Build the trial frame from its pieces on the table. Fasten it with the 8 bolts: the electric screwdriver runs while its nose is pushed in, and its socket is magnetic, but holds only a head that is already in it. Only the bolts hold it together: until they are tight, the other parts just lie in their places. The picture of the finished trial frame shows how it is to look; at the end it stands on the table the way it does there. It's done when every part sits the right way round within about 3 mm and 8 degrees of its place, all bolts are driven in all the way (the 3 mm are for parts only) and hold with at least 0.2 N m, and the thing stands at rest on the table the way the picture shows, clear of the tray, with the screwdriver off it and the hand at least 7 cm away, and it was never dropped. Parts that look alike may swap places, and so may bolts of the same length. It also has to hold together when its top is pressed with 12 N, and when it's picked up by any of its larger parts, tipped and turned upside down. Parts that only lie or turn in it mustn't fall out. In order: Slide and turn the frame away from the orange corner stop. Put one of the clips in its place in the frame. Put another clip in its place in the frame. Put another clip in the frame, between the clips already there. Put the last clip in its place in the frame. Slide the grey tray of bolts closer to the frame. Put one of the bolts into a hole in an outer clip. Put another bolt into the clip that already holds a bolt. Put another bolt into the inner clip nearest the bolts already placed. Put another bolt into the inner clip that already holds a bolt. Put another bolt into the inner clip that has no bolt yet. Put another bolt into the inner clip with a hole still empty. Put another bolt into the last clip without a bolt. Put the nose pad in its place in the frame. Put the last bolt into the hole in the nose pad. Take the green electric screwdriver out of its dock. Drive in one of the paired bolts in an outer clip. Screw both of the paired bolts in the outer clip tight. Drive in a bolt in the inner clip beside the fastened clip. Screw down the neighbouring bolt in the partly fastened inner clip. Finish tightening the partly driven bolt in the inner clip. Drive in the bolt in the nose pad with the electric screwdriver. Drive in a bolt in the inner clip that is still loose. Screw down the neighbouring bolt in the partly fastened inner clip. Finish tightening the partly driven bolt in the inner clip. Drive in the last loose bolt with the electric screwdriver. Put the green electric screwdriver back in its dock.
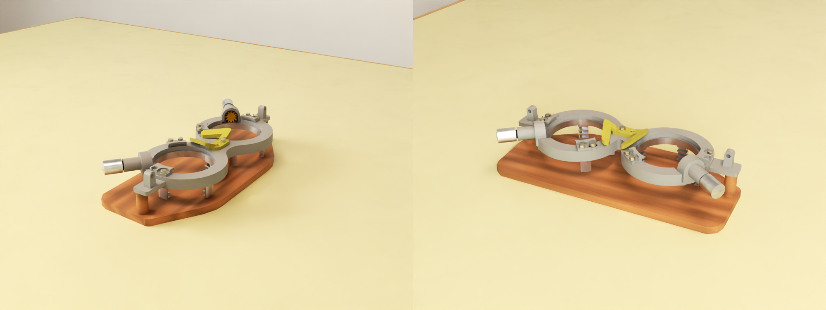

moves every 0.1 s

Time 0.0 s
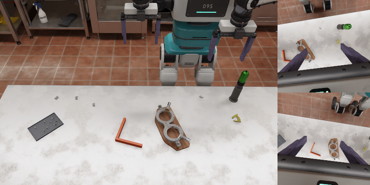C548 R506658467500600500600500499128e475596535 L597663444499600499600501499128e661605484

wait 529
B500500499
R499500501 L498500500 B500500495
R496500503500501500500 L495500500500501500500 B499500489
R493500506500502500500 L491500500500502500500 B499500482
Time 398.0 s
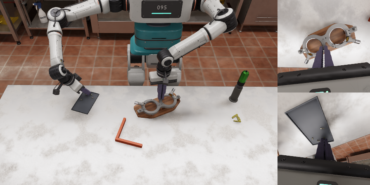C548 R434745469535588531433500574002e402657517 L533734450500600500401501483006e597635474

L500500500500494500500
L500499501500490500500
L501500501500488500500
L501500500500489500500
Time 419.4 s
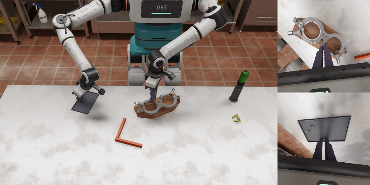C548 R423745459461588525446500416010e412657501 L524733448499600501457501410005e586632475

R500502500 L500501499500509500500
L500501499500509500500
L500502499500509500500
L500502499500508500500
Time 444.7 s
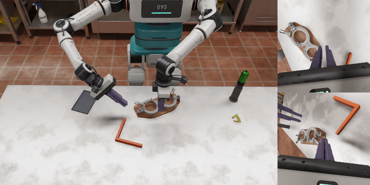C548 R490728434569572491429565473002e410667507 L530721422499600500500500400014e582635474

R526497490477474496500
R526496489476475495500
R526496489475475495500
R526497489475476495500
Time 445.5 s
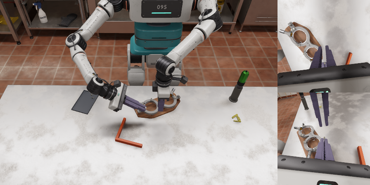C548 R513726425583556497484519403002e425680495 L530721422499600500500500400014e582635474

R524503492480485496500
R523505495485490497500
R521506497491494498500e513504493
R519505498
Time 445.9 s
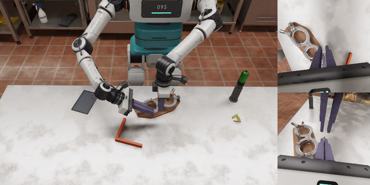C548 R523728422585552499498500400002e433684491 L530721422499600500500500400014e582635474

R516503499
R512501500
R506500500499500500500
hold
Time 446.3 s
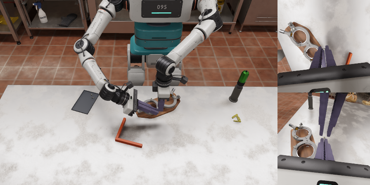C548 R527728422585552498498500400002e435684490 L530721422499600500500500400014e582635474

hold
hold
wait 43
L500502500
L500505500
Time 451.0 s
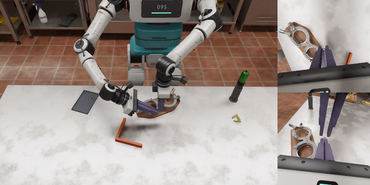C548 R527728422585552498498500400002e435684490 L530722422499600500500500400014e582636474

L500506499
L501506499
L501505499
L500503500
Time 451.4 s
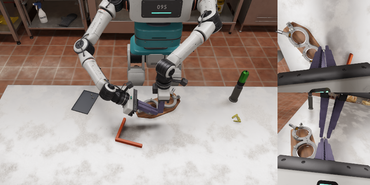C548 R527728422585552498498500400002e435684490 L530724422499600500500500400014e581637474

L500502500
hold
hold
L500500500500500500497
hold
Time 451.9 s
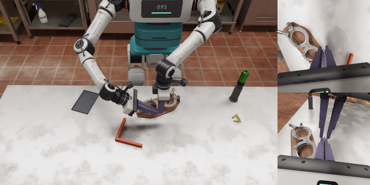C548 R527728422585552498498500400002e435684490 L530724422499600500500500400014e581637474

hold
L500500500500500500497
hold
L500500500500500500497
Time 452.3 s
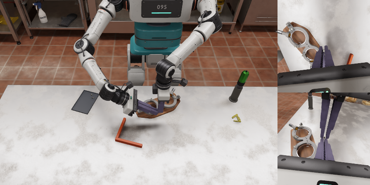C548 R527728422585552498498500400002e435684490 L530724422499600500499500400007e581637474

hold
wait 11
R500500501501499500514
R500500501501499500507
R500500500500500500500
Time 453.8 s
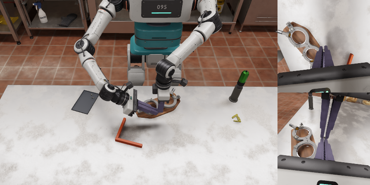C548 R527728422585552499499500400002e436684490 L530724422499600500499500400006e581637474

hold
R500500500
R498500500 L500499500
R493500500
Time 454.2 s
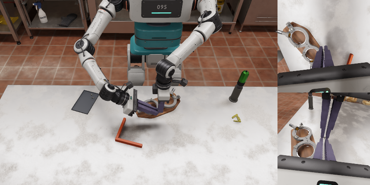C548 R527728422585552499498500400008e435684490 L530724422499600500500500400006e581637474

R487499500 L499499505500502500500
R482498500 L498499511500504500500
R477496503503501502500 L496500520501508501500
R474494507508503504500 L495503531501513501500
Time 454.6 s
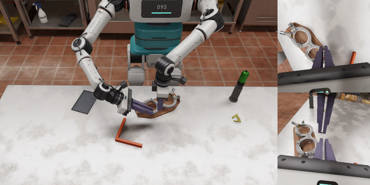C548 R519727423585553499498502400008e432683492 L530724427499600501493500400006e584635474

R470494512513505507500 L494507540501516501500
R466495518519508510500 L494510543502517501500
R462498521523511514500 L495512537502515501500
R458503524525513516500 L497512526501511501500
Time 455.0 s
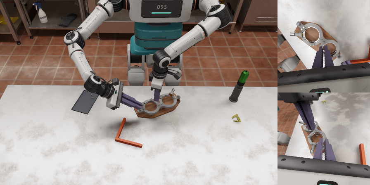C548 R505725430576565505483527405008e423675495 L527728444498600502469501405006e589631475

R456506526526515517500 L498510515501506500500
R456507527526516518500 L499508506501503500500
R457507527525516519500 L499505502
R456508526523517520500
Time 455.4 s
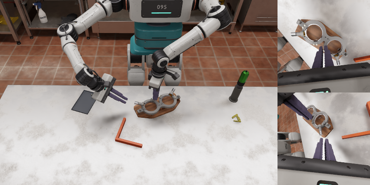C548 R485728442559579517452551429008e416668499 L526732448498600503463502407006e590632474

R456509526522518521500
R456510525521519521500
R457511524519519522500
R456512525518519523500
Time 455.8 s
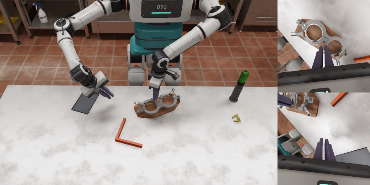C548 R466733453539588529420547464008e412663503 L526732448498600503463502407006e590632474

R457512526516520524500
R457513526514520525500e495492505
R460512524512518523500
R465511521510516521500
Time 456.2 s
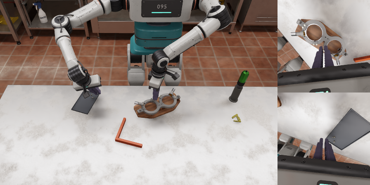C548 R447738464517590540402519499008e409660506 L526732448498600503463502407006e589632474

R473509516508512516500
R482506511505508511500
R490504507502504507500
hold
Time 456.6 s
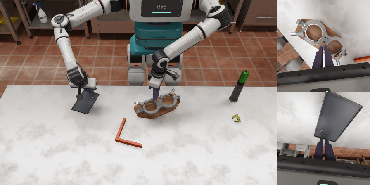C548 R438741470507589546401500514008e409661507 L526732448498600503463502407006e589632474

R500500500500500500500
hold
hold
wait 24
R500501500
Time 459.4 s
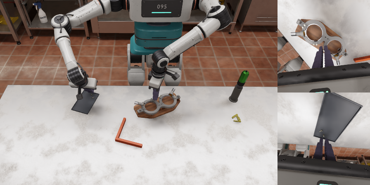C548 R438741470507589546401500514008e409661507 L526732448498600503463502407006e589632474

L500501499
R501503500 L500502499
R501505501 L500503500
R501507501 L500503500500501500500
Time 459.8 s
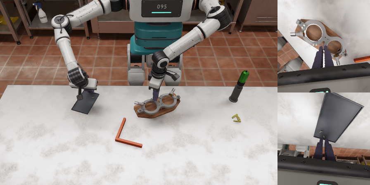C548 R439743470507589546401500514008e409661506 L526732448498600503463502407006e589632474

R501507501 L499503500500503500500
R500506500 L499502499500505500500
L500502499500507500500
R500501500 L500501500499509500500
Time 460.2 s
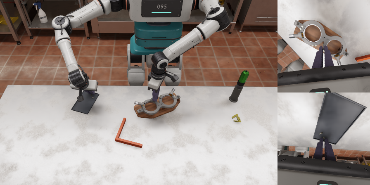C548 R439745470507588546401500514008e409662506 L526733448498600504457502410006e589633474

L499501500499509500500
L499501499500509500500
L500501499500508500500
L500501500500506500500
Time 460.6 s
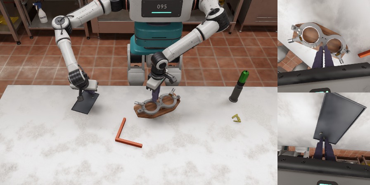C548 R439745470507589546401500514008e409662506 L526734447499600503445502417006e589634474

L500501500500504500500
hold
hold
R500501500500500500492
hold
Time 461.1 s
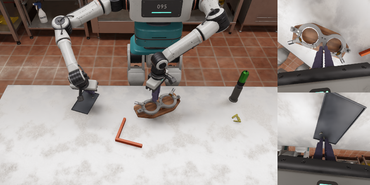C548 R439745470507589546401500514008e409662506 L526734447499600503442502419006e589635474

hold
hold
hold
R500501500
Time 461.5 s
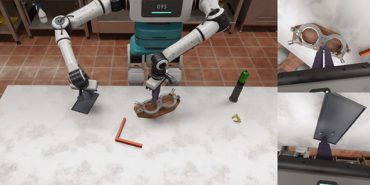C548 R439745470507589546401500514000e409662506 L526734447499600503442502419006e589635474

hold
hold
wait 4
L500501499
L500502499
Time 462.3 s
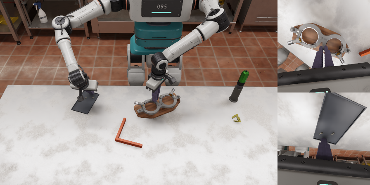C548 R439745470507589546401500514000e409662506 L526734447499600503442502419006e589635474

L500502500
hold
hold
hold
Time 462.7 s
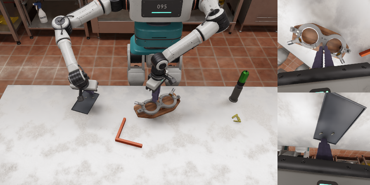C548 R439745470507589546401500514000e409662506 L526735447499600503442502419006e589635474

hold
hold
hold
hold
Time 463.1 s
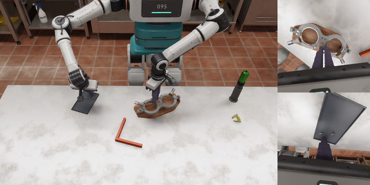C548 R439745470507589546401500514000e409662506 L526735447499600503442502419006e589635474

hold
hold
hold
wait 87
L500500500500500500504
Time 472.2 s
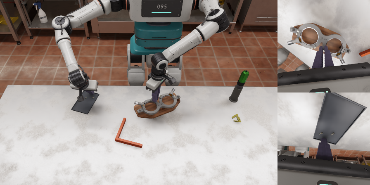C548 R439745470507589546401500514000e409662506 L526735447499600503442502419006e589635474

hold
hold
hold
hold
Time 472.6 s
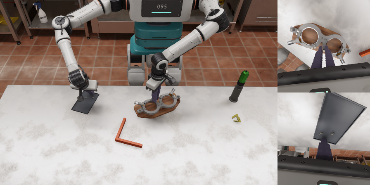C548 R439745470507589546401500514000e409662506 L526735447499600503442502419010e589635474

hold
hold
R500499500 L500499500
R500496500500501500514 L500498500
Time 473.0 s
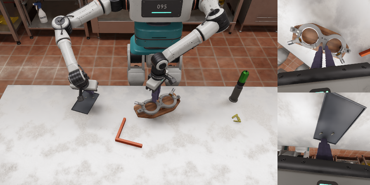C548 R439745470507589546401500514000e409662506 L526734447499600503442502419010e589635474

R499492498498504501509 L500495500
R497491496495507503500 L501492501
R494493493491513504500 L500490501
R492496490488518505500 L500490500
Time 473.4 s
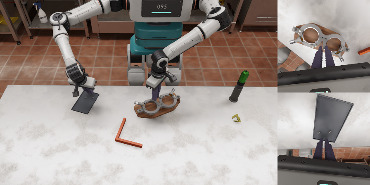C548 R437741468508593536404498529008e406660510 L526731447499600503442502419010e589633474

R491499490488520504500 L500491500
R492502491489519503500 L500493500
R493502493491515502500 L500496500
R495501495494509501500
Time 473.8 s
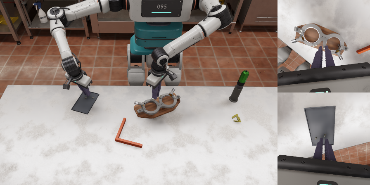C548 R433742464511598519415500552008e402657519 L526728447499600503442502419010e590631474

R498501498497504500500
hold
R500500500
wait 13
R499501500
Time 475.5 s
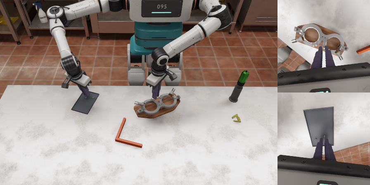C548 R433742464512598517416501554008e401657521 L526728447499600503442502419010e590631474

R499503500
R500505501
R500507501
R500507500
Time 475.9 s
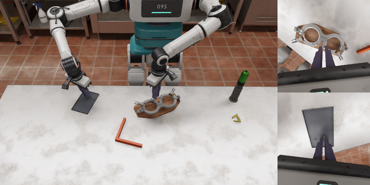C548 R433744464511598517416501554008e401658521 L526728447499600503442502419010e590631474

R500506500
R500504500
R500502500
hold
R500501500500500500492
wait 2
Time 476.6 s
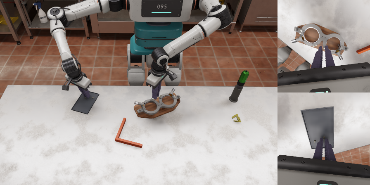C548 R433746464511598517416501554008e401658520 L526728447499600503442502419010e590631474

hold
hold
hold
hold
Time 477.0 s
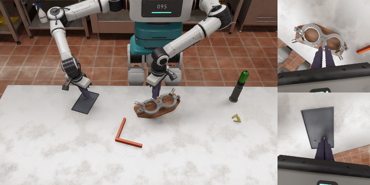C548 R433746464511598517416501554002e401658520 L526728447499600503442502419010e590631474

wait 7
R500500500 L500500499500499500504
R500498500 L501498493500495500500
R502495499 L502496485500490499500
R507490497499496497500 L503492473499482499500
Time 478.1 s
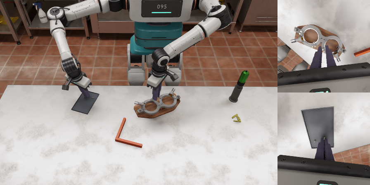C548 R433745464512598517416501554002e401658520 L527727444499600503449502414014e589632474

R513487494498492494500 L505490463499475499500
R520486490496486490500 L506488459499472500500
R528486486495481487500 L506489462499472500500
R535487482492477484500 L505491470499478499500
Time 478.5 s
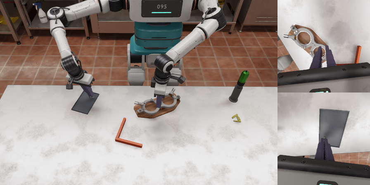C548 R442739460522596515408515535002e402658518 L529722427498600502487501401014e584634474

R540488480490474482500 L503495481499486499500
R541489481488474481500 L501497491
R542489481486475481500e506504488 L500499497499498500500
R542490480484475482500
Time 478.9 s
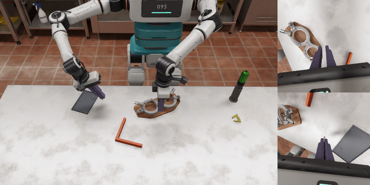C548 R460734451543590511410544493002e405660513 L530721422499600501500501400014e581636474

R542490479483476483500
R542491480482477483500
R540493481480477483500
R540494480479478483500
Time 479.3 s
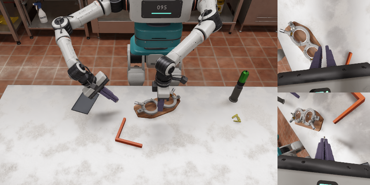C548 R478730442561579507434556450002e409665507 L530721422499600500500500400014e581636474

R541494479478480483500
R542495479476481484500
R542495480475482485500
R541495480474483485500
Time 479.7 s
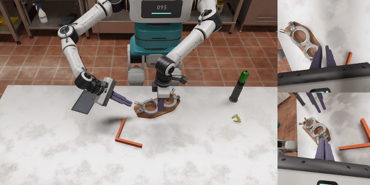C548 R497727433578563503467544416002e417673500 L530721422499600500500500400014e581636474

R540496481474484485500
R538498482475486486500
R535500483477489488500
R532503487481493491500
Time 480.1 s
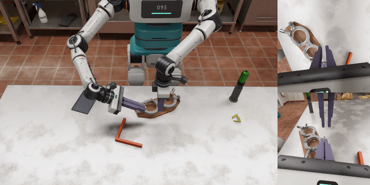C548 R513726425589546500494513401002e428683494 L530721422499600500500500400014e581636474

R530505491487495493500
R525505495493497496500
R520504498497500499500
R514503500
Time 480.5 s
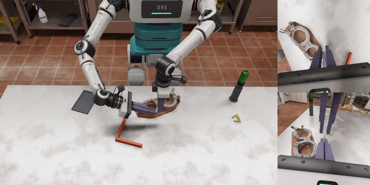C548 R525728422592540499499500400002e435688492 L530721422499600500500500400014e581636474

R509502500
R505501500
hold
hold
